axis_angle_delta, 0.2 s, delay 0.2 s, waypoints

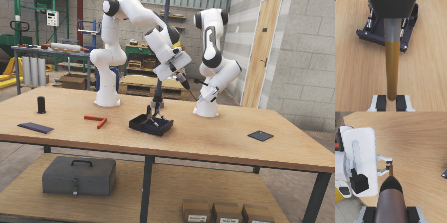R 446 120 316, 4 66 -75, -1 -75 -66, 36. L 449 239 193, -2 -64 -77, -100 2 0, 11. Camera 1781 46 527, -95 2 -30, -1 99 10

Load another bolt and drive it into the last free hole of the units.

right position: 0.0 -0.2 0.3; rotation: 0.67 0.62 0.41 0.2; gripper: 2.7
left position: 0.0 0.3 -0.3; rotation: -0.73 -0.51 -0.45 0.2; gripper: 1.1
